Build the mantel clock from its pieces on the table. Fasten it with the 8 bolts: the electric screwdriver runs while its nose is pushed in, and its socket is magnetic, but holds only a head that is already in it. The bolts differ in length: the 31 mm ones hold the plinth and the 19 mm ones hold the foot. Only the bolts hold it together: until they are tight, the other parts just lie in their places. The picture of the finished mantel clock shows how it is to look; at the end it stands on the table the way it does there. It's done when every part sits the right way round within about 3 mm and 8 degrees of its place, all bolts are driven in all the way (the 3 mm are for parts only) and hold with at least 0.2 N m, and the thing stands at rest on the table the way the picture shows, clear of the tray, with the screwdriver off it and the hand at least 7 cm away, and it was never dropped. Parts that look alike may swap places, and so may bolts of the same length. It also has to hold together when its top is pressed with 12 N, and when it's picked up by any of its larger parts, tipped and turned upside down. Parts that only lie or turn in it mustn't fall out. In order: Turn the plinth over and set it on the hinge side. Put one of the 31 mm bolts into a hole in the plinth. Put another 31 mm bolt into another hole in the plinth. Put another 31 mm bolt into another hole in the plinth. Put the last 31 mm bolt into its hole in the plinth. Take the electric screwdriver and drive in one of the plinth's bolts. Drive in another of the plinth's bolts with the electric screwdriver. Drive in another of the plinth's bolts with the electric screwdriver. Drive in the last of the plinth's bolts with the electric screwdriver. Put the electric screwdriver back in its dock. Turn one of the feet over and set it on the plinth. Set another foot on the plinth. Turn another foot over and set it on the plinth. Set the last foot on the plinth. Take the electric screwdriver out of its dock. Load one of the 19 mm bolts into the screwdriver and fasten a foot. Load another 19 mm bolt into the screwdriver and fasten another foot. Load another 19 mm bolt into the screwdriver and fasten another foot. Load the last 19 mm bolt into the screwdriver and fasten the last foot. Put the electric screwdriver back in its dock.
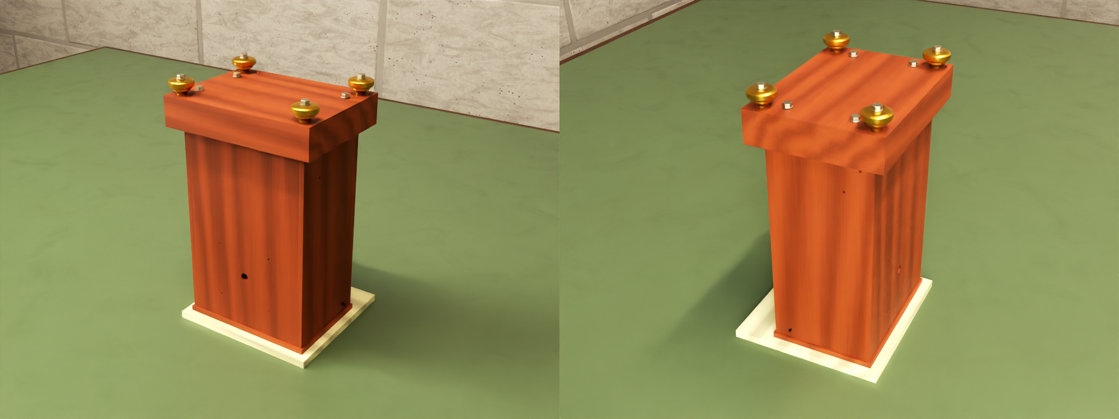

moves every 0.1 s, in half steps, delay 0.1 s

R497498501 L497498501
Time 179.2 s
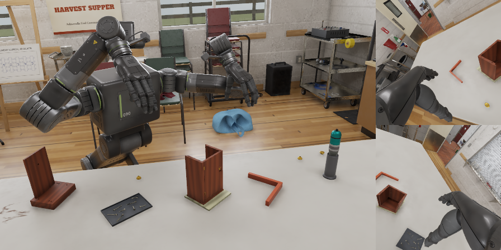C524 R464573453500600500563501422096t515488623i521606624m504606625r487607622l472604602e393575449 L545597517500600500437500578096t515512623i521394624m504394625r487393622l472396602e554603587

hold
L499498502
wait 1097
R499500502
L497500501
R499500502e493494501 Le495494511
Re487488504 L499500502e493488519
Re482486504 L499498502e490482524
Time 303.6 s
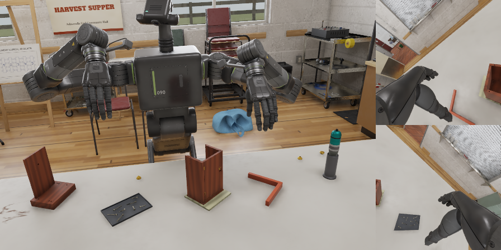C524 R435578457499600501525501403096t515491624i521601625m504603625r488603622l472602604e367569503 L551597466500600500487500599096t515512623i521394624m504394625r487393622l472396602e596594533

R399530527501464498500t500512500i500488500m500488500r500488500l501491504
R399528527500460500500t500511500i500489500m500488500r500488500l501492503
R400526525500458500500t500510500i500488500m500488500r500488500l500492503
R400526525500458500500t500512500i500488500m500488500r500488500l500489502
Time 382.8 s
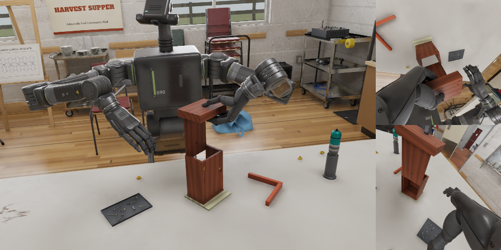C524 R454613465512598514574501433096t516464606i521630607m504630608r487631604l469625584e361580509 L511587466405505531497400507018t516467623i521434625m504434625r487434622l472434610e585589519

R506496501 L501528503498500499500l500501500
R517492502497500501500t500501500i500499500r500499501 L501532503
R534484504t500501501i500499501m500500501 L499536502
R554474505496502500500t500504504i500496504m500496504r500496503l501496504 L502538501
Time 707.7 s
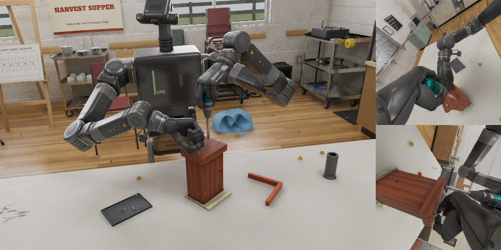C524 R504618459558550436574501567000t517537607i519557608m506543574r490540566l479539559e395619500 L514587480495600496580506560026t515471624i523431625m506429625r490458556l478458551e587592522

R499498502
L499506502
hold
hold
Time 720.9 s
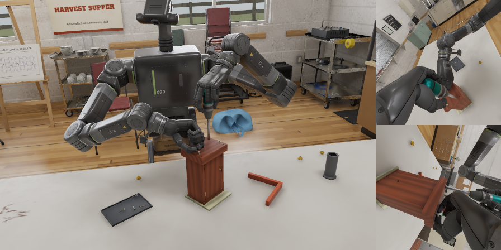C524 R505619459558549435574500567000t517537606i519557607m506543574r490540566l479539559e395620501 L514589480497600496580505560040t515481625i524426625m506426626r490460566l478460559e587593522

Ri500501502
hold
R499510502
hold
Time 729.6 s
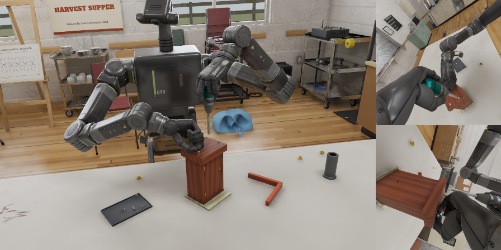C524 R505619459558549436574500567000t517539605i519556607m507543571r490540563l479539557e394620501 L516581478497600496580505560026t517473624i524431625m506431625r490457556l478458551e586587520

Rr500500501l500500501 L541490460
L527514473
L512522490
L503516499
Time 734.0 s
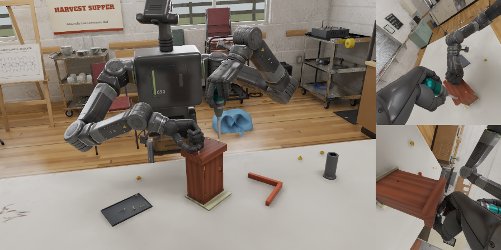C524 R505619459558550436574500567000t517538606i519556607m507543572r490540564l479539558e394620501 L522584472497600496579505561027t516472624i523431625m506431625r490457556l478458551e588589522

L500508500
hold
L499498502
hold
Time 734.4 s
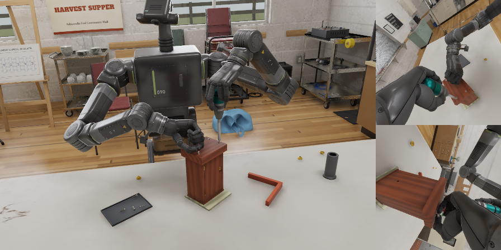C524 R505619459558550436574500567000t517538606i519556607m507543572r490540564l479539558e394620501 L522586472497600496579505561027t516472624i523431625m506431625r490457556l478458551e588591522

Lt502473490
hold
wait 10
Li499513496
hold
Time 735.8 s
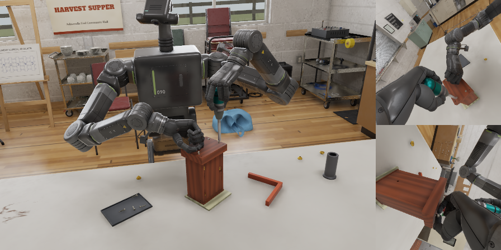C524 R505619459558550436574500567000t517538606i519556607m507543572r490540564l479539558e394620501 L522586472497600496579505561027t515472624i523431625m506431625r490457556l478458551e588591522

hold
hold
hold
hold
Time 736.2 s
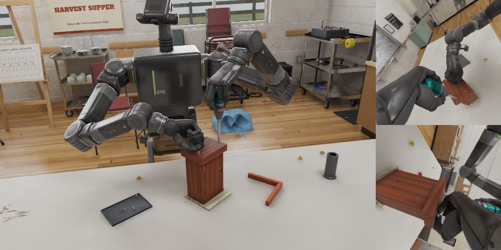C524 R505619459558550436574500567000t517538606i519556607m507543572r490540564l479539558e394620501 L522586472497600496579505561026t515472624i523431625m506431625r490457556l478458551e588591522

hold
hold
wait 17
L498496504
L495496504
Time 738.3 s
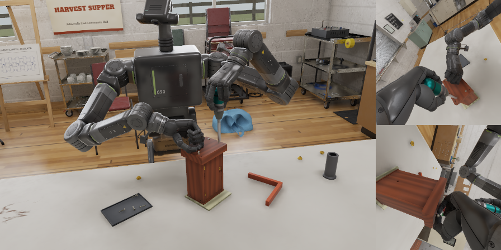C524 R505619459558550436574500567000t517538606i519556607m507543572r490540564l479539558e394620501 L522586472497600496579505561026t515472624i523431625m506431625r490457556l478458551e588591522

L494498504
hold
hold
Lt503473490
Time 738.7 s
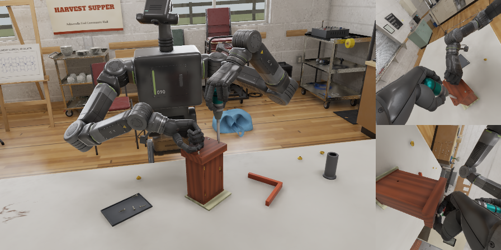C524 R505619459558550436574500567000t517538606i519556607m507543572r490540564l479539558e394620501 L521586472497600496579505561026t515472624i523431625m506431625r490457556l478458551e588591522

hold
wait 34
L498498504
L498502504
L499504502
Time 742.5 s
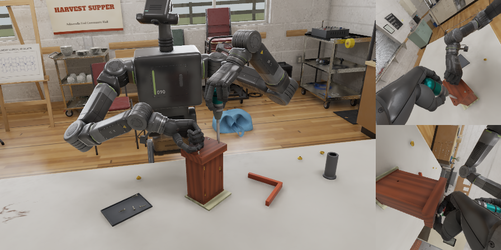C524 R505619459558550436574500567000t517538606i519556607m507543572r490540564l479539558e394620501 L521586472497600496579505561026t515472624i523431625m506431625r490457556l478458551e588591522

L499506502
L500508500
L500508500
L500508500502502501500
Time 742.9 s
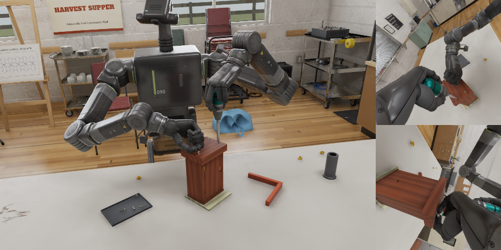C524 R505619459558549435574500567000t517538606i519556607m507543572r490540564l479539558e394620501 L521587472497600496579505561026t515472624i523431625m506431625r490457556l478458551e588592523

L499508502
L499508502
hold
L500506500
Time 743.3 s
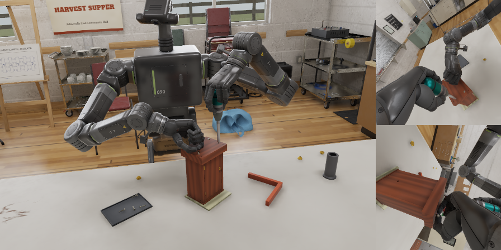C524 R505619459558549436574500567000t517538606i519556607m507543572r490540564l479539558e394620501 L521587473496600496580505560026t515472624i523431625m506431625r490457556l478458551e588592523

hold
hold
hold
hold
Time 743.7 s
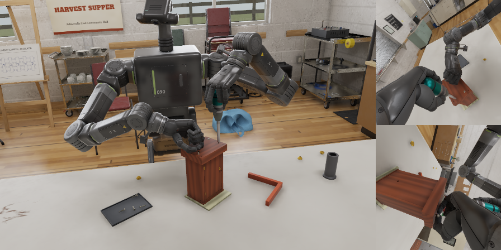C524 R505619459558549436574500567000t517538606i519556607m507543572r490540564l479539558e394620501 L521587472496600496580505560026t515472624i523431625m506431625r490457556l478458551e588592523

hold
hold
hold
hold
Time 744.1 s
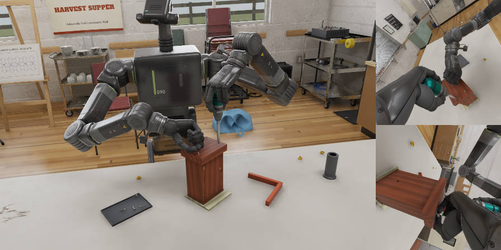C524 R505619459558550436574500567000t517538606i519556607m507543572r490540564l479539558e394620501 L521588472496600496580505560026t515472624i523431625m506431625r490457556l478458551e588592523

hold
hold
hold
L499506502
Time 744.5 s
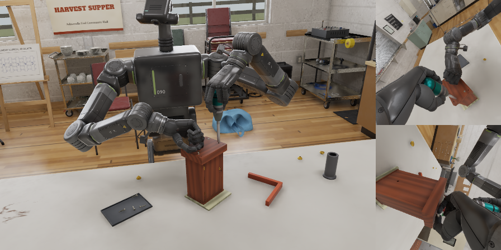C524 R505619459558550436574500567000t517538606i519556607m507543572r490540564l479539558e394620501 L521588472496600496580505560026t515472624i523431625m506431625r490457556l478458551e588592523

L499506502500502500500
hold
hold
L500506500
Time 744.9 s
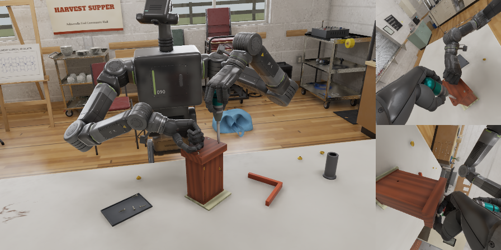C524 R505619459558550436574500567000t517538606i519556607m507543572r490540564l479539558e394620501 L521588473496600496580506559026t515472624i523431625m506431625r490457556l478458551e588592523

hold
Lt504473490m500515494
hold
hold
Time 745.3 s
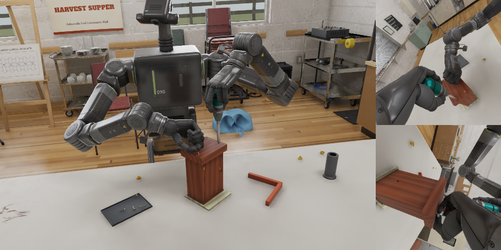C524 R505619459558550436574500567000t517538606i519556607m507543572r490540564l479539558e394620501 L521588473496600496580506559026t516472624i523431625m506431625r490457556l478458551e588592523

Lt502473490m499514495
hold
L498506499
L498506499500502500500
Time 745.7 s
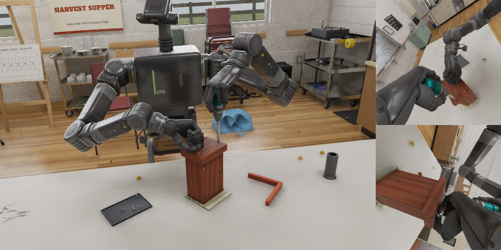C524 R505619459558550436574500567000t517538606i519556607m507543572r490540564l479539558e394620501 L522588473496600496580506560026t517472624i523431625m505431625r490457556l478458551e588593523

hold
L499506502t501474491
hold
Lt500474491
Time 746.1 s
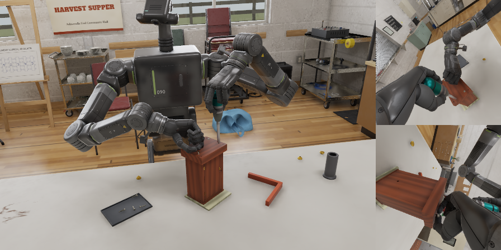C524 R505619459558550436574500567000t517538606i519556607m507543572r490540564l479539558e394620501 L521588473496600496581506559026t517472624i523431625m505431625r490457556l478458551e588593523

hold
hold
L500506500501502498500m501514495
hold
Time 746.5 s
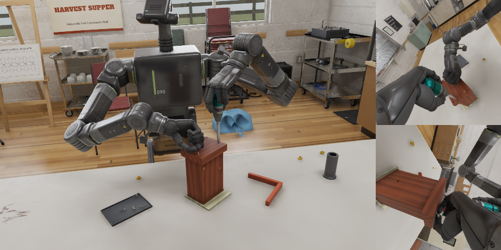C524 R505619459558550436574500567000t517538606i519556607m507543572r490540564l479539558e394620501 L521588473496600496581506559026t516472624i523431625m505431625r490457556l478458551e588593523

hold
hold
hold
L497506501
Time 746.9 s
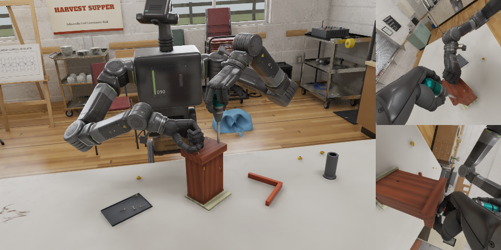C524 R505619459558550436574500567000t517538606i519556607m507543572r490540564l479539558e394620501 L522588472497600496581505558026t515473624i523432625m507431625r490457556l478458551e588593523

hold
hold
hold
hold
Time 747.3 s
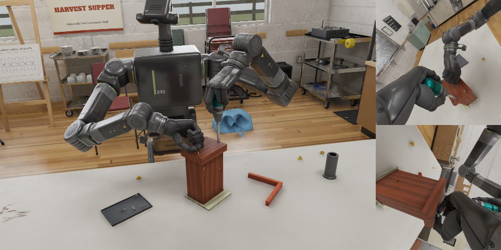C524 R505619459558550436574500567000t517538606i519556607m507543572r490540564l479539558e394620501 L521588473497600496581505558026t515473624i523432625m507431625r490457556l478458551e588593523

hold
L500506500502502501500t503473491
hold
hold
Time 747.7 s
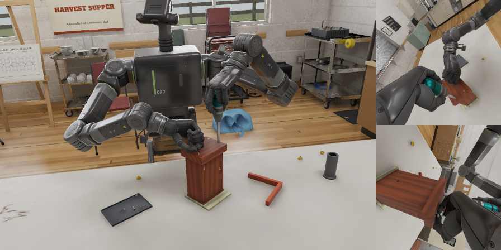C524 R505619459558550436574500567000t517538606i519556607m507543572r490540564l479539558e394620501 L521589472496600496582505558026t515473624i523432625m507431625r490457556l478458551e588593523

Lt503473490
hold
hold
hold
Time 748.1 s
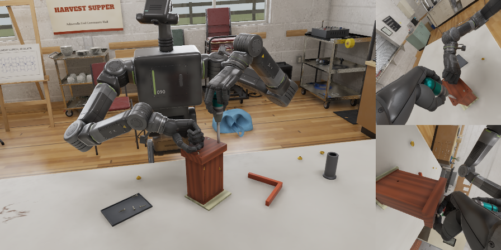C524 R505619459558550436574500567000t517538606i519556607m507543572r490540564l479539558e394620501 L521589472496600496582505558026t515472624i523432625m507431625r490457556l478458551e588593523

L499506502500502500500
hold
hold
hold
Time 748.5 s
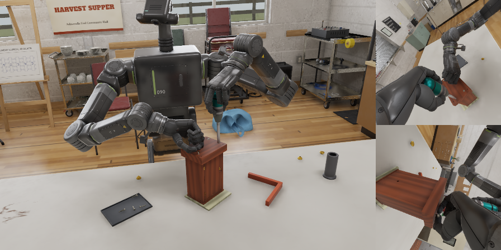C524 R505619459558550436574500567000t517538606i519556607m507543572r490540564l479539558e394620501 L521589473496600496582505557026t515472624i523431625m507431625r490457556l478458551e588593523

L498506499
hold
hold
L499506502
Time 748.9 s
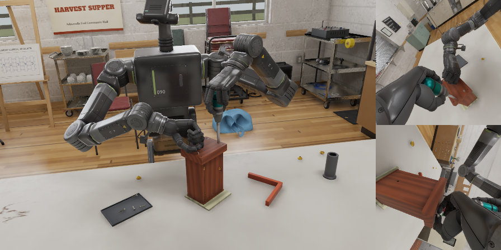C524 R505619459558550436574500567000t517538606i519556607m507543572r490540564l479539558e394620501 L521589472496600496582505557026t515472624i523431625m507431625r490457556l478458551e588593523

hold
hold
L499506502500502500500
hold
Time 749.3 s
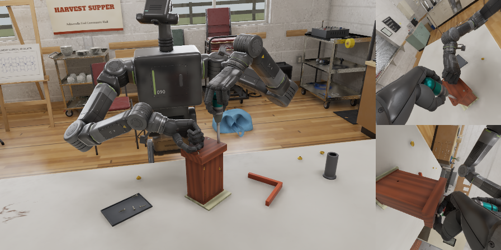C524 R505619459558550436574500567000t517538606i519556607m507543572r490540564l479539558e394620501 L521589473496600496582506557026t515472624i523431625m507431625r490457556l478458551e588593523

hold
hold
L498506499t504473491
Lt498474491
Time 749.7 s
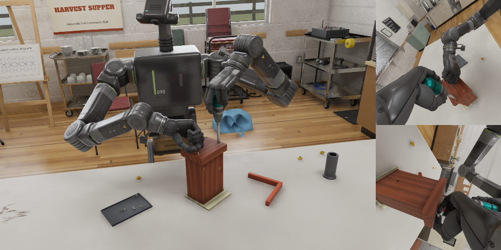C524 R505619459558550436574500567000t517538606i519555607m507543572r490540564l479539558e394620501 L521589472496600496582506556026t519472624i523431625m506431625r490457556l478458551e588593524

hold
L499506502t496474490
L500496500500500500500t488474490i499514496m500510496
L500496500
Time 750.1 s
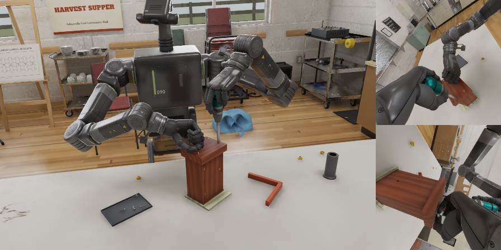C524 R505619459558550436574500567000t517538606i519555607m507543572r490540564l479539558e394620501 L521589472496600496582506557025t524471624i523431625m506433624r490457556l478458551e588593524

Lm500513495
Lt498475491i499513497m500516494
Li499512497
hold
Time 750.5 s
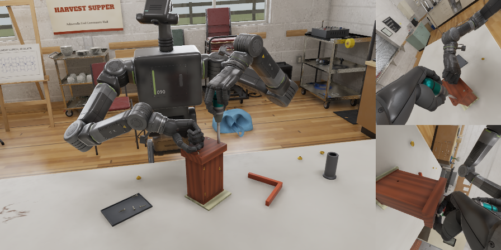C524 R505619459558550436574500567000t517538606i519555607m507543572r490540564l479539558e394620501 L522589472496600496582506557026t516472624i524432625m506430625r490457556l478458551e588593523

hold
hold
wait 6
Lt500474490
hold
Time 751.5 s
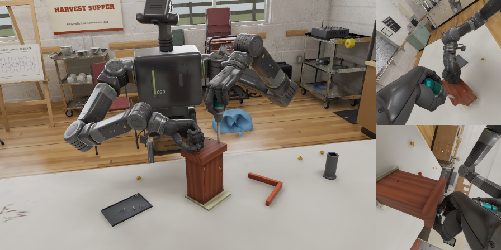C524 R505619459558550436574500567000t517538606i519555607m507543572r490540564l479539558e394620501 L522589472496600496582506557026t516472624i524432625m506430625r490457556l478458551e588593523

hold
hold
hold
hold
hold
hold
hold
hold
hold
hold
hold
hold
hold
Lt501474491
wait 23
Li498511497
Lt502474490
hold
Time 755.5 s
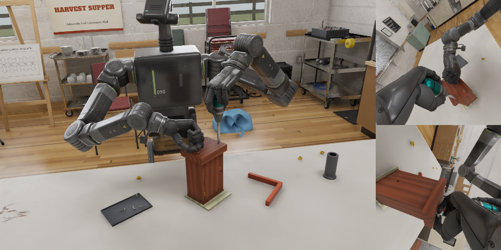C524 R505619459558550436574500567000t517538606i519555607m507543572r490540564l479539558e394620501 L522589472496600496582506557026t516472624i524432625m507430625r490457556l478458551e588593523

hold
hold
hold
hold
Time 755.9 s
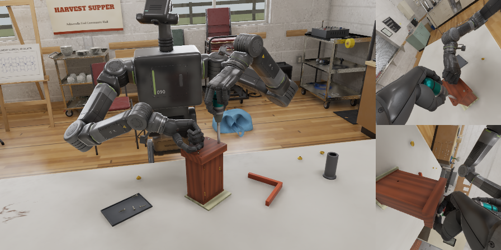C524 R505619459558550436574500567000t517538606i519555607m507543572r490540564l479539558e394620501 L522589472496600496582506557026t516472624i524432625m506430625r490457556l478458551e588593523

hold
hold
Lt501474491
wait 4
L498492499
L498482499
L500462500
L504444497
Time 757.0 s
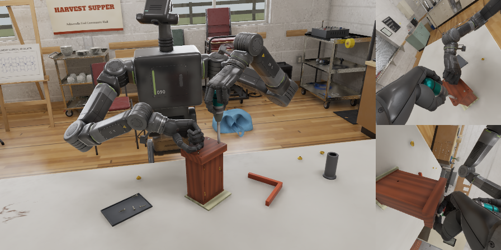C524 R505619459558550436574500567000t517538606i519555607m507543572r490540564l479539558e394620501 L522587472496600496582505557026t516472624i524432625m506430625r490457556l478458551e588592523

R497504501 L512448486
R497496501 L514458473500498500500
R492482503 L495472461
R485470508 L466484453500498500500
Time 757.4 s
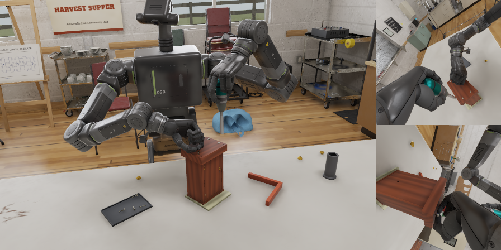C524 R504618459558550436574501567000t518538606i519556608m507543572r490540564l479539558e394619500 L524577468496600496581506558026t516472624i524432625m506430625r490457556l478458551e586586519

R476470521t500499501i500501500m499500502r500500502l500500501 L436496454500496500500
R483480534 L421506457500496500500
R520490544 L425514466500496500500
R557498547 L440518476
